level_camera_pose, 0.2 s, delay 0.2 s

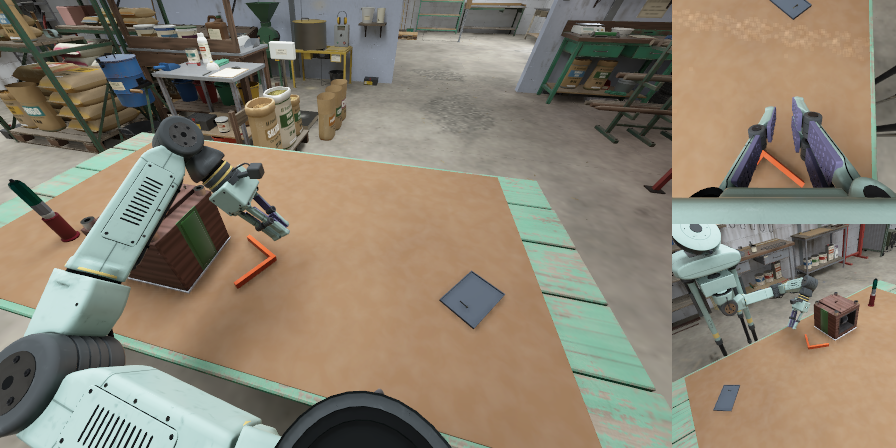R -128 393 412, 61 79 -5, -10 1 -100, 20. Base. Head 14 43. Camera 588, 0 68 73, 100 0 0
R468598353561579495490501400020 B500500500 E500500

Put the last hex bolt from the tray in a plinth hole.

R492608350544588483464501407020 E499500
